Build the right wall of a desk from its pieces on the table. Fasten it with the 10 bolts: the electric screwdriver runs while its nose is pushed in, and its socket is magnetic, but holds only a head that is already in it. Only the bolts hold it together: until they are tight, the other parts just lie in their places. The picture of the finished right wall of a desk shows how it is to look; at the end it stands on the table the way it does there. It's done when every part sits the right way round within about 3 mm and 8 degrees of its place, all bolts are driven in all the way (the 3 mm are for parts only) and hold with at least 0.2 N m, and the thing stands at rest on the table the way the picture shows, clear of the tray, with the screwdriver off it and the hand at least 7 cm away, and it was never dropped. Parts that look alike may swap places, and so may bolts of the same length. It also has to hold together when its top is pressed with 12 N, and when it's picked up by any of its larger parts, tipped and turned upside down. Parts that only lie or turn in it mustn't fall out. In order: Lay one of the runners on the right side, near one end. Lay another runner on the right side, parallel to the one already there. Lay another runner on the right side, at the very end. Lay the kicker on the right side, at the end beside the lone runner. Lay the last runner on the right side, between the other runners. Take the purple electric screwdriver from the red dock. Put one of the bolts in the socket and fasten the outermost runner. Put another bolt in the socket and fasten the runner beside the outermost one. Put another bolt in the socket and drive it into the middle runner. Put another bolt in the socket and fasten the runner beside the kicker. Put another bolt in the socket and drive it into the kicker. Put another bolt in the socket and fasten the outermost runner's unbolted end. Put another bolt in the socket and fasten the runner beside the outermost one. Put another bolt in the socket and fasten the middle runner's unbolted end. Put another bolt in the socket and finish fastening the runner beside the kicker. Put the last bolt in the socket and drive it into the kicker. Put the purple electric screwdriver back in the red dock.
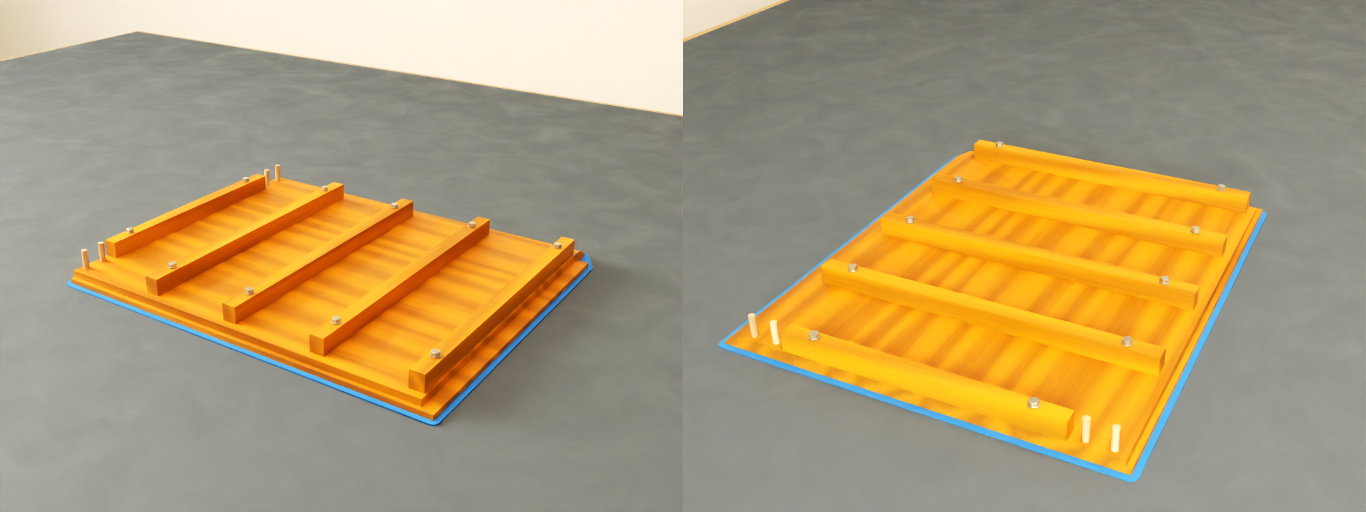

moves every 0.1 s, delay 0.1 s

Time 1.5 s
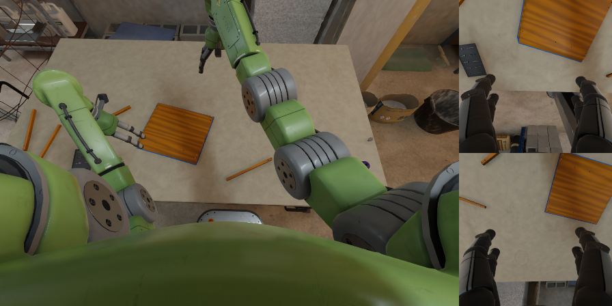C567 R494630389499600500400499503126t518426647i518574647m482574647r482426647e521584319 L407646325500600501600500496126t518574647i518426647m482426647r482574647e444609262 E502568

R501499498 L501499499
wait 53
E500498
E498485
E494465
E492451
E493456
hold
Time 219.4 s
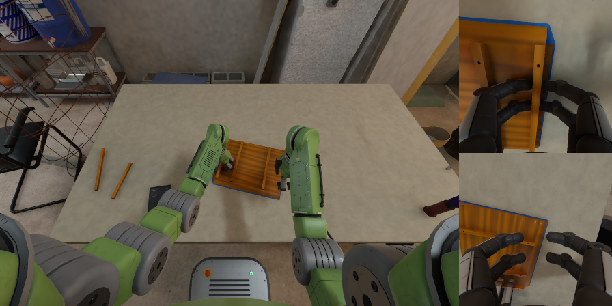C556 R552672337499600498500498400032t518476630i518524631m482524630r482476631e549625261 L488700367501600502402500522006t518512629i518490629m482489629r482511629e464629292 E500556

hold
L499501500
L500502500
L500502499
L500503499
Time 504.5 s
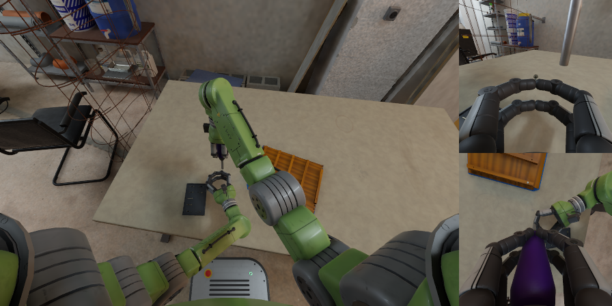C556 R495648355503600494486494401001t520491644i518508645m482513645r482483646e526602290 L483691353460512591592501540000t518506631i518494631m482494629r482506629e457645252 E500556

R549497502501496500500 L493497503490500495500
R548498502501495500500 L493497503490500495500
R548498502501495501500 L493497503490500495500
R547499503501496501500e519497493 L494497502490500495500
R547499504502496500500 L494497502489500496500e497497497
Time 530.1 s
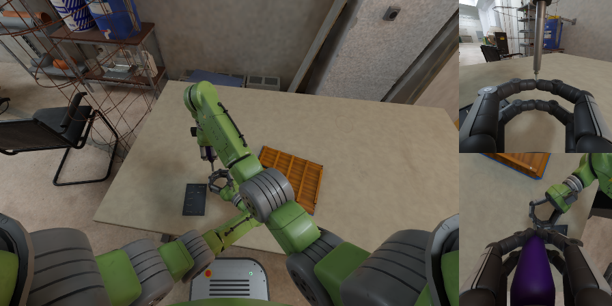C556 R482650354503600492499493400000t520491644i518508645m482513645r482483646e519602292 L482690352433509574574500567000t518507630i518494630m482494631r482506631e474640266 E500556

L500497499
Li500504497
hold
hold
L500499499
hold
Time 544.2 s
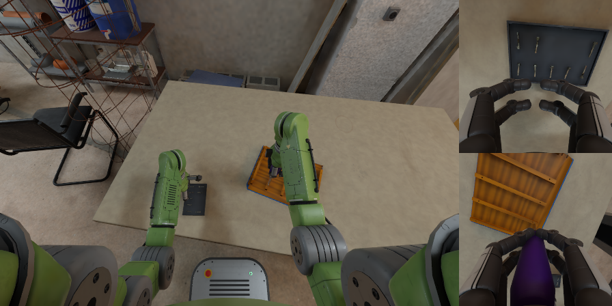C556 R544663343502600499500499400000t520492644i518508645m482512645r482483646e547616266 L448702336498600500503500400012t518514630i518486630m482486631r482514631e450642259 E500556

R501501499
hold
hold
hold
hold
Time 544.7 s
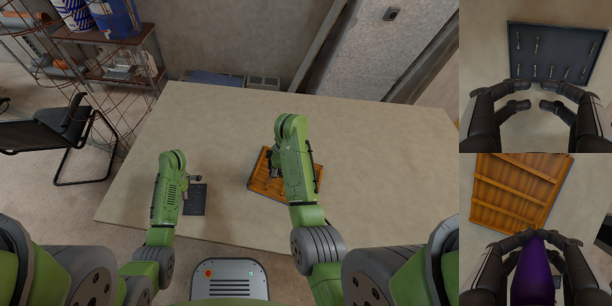C556 R544664343502600499500499400000t520492644i518508645m482512645r482483646e547617266 L448702336498600500503500400012t518514630i518486630m482486631r482514631e450642260 E500556

hold
hold
hold
hold
hold
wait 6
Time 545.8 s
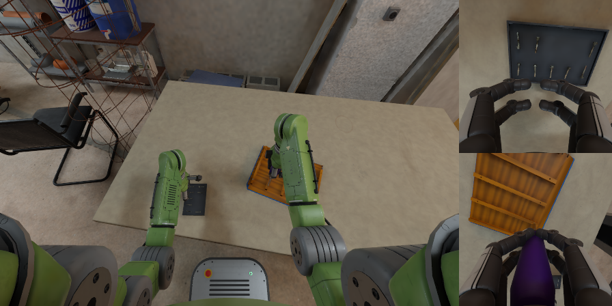C556 R544664343502600499500499400000t520492644i518508645m482512645r482483646e547617266 L448702336498600500503500400012t518514630i518486630m482486631r482514631e450642260 E500556

hold
hold
hold
hold
hold
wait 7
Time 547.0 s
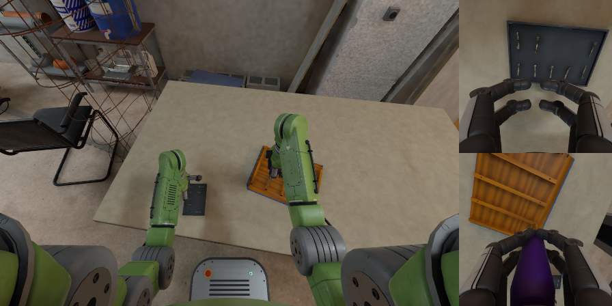C556 R544664343502600499500499400000t520492644i518508645m482512645r482483646e547617266 L448702336498600500503500400012t518514630i518486630m482486631r482514631e450642260 E500556

hold
hold
hold
hold
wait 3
R499499499
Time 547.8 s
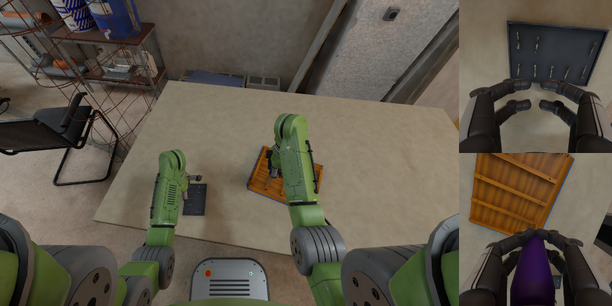C556 R544664343502600499500499400000t520492644i518508645m482512645r482483646e547617266 L448702336498600500503500400012t518514630i518486630m482486631r482514631e450642260 E500556

R498500500
R498501500
R498502500
R499502500
R500501499
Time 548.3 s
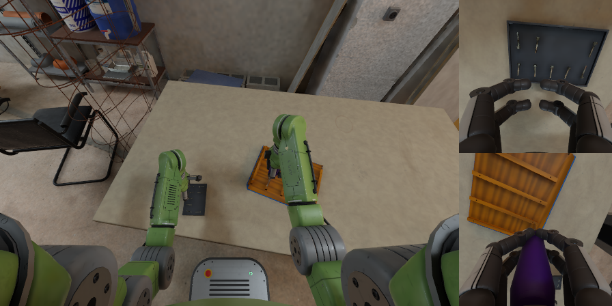C556 R543666343502600499500499400000t520492644i518508645m482512645r482483646e547617266 L448702336498600500503500400012t518514630i518486630m482486631r482514631e450642260 E500556

R501501499
hold
R500501499
hold
R500500499
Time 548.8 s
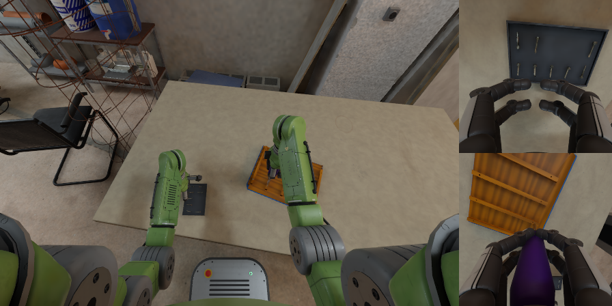C556 R543666344502600499500499400000t520492644i518508645m482512645r482483646e547618267 L448702336498600500503500400012t518514630i518486630m482486631r482514631e450642260 E500556

hold
hold
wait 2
Re500509502
Le500500500
hold
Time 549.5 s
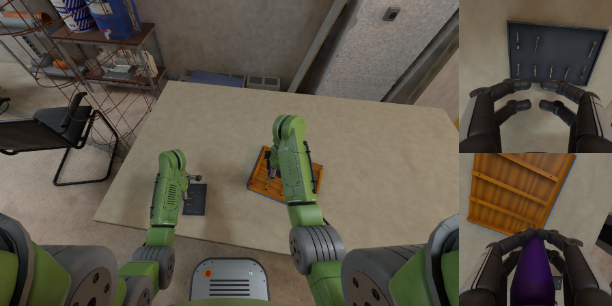C556 R543665344502600499500499400000t520492644i518508645m482512645r482483646e547618267 L448701336498600500503500400012t518514630i518486630m482486631r482514631e450642260 E500556

R500500499
hold
hold
hold
hold
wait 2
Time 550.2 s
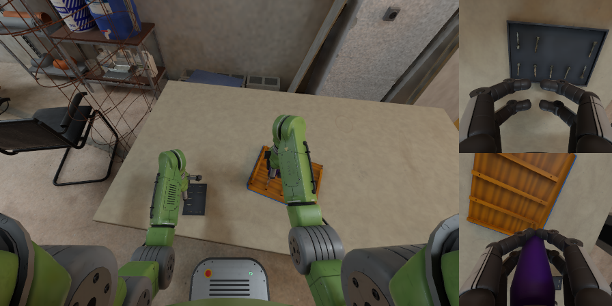C556 R543666344502600499500499400000t520492644i518508645m482512645r482483646e547619267 L448702336498600500503500400012t518514630i518486630m482486631r482514631e450642260 E500556

hold
hold
hold
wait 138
R500499499
R501496500
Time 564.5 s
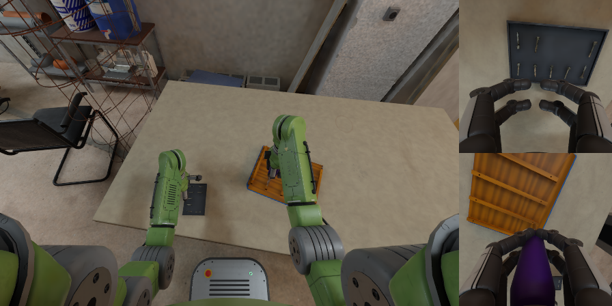C556 R543666344502600499500499400000t520492644i518508645m482512645r482482646e547619267 L448702336498600500503500400012t518514630i518486630m482486631r482514631e450642260 E500556

R501494501
R502494502
R502496503
hold
R500499501
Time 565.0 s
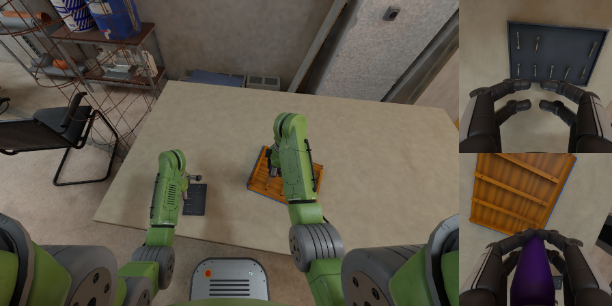C556 R544665345502600499500499400000t520492644i518508645m482512645r482483646e547618268 L448701336498600500503500400012t518514630i518486630m482486631r482514631e450642259 E500556

R500500499
R500501499
R500501499
R500502499
R500502499
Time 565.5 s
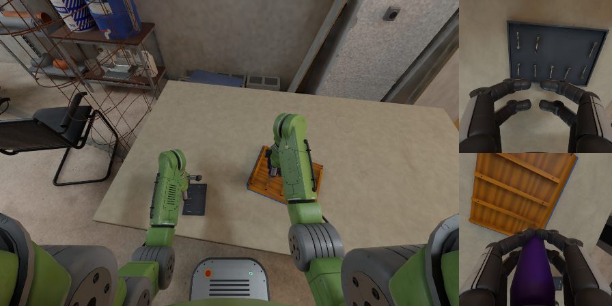C556 R544666345502600499500499400000t520492644i518508645m482512645r482483646e547619268 L448702336498600500503500400012t518514630i518486630m482486631r482514631e450642259 E500556

R500502499
R499501499
R499500499
R500500499
hold
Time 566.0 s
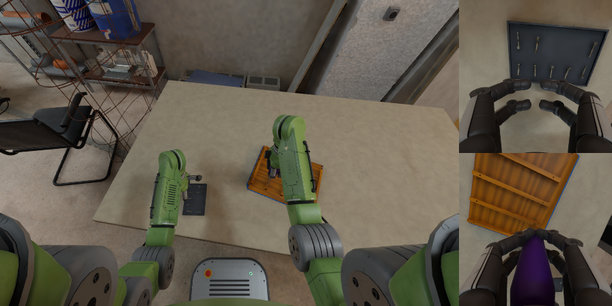C556 R544668345502600499500499400000t520492644i518508645m482512645r482483646e547620268 L448702336498600500503500400012t518514630i518486630m482486631r482514631e450642259 E500556

R500500499
R500500499
R500500499
R500500499
R500500499
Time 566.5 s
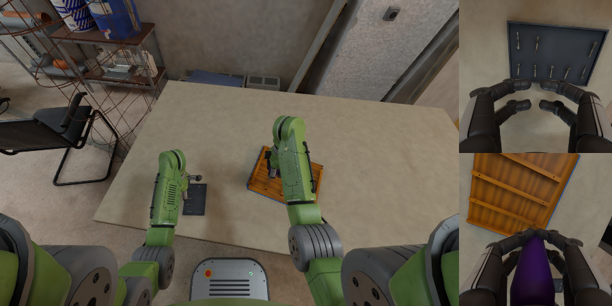C556 R544668345502600499500499400000t520492644i518508645m482512645r482483646e547620268 L448702336498600500503500400012t518514630i518486630m482486631r482514631e450642260 E500556

R500500499
R500500499
hold
hold
hold
hold
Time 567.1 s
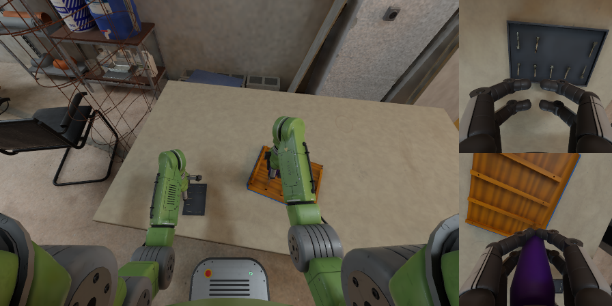C556 R544669345502600499500499400000t520492644i518508645m482512645r482483646e547620268 L448702336498600500503500400012t518514630i518486630m482486631r482514631e450642260 E500556

hold
Re500513503
Le500500500
hold
hold
hold
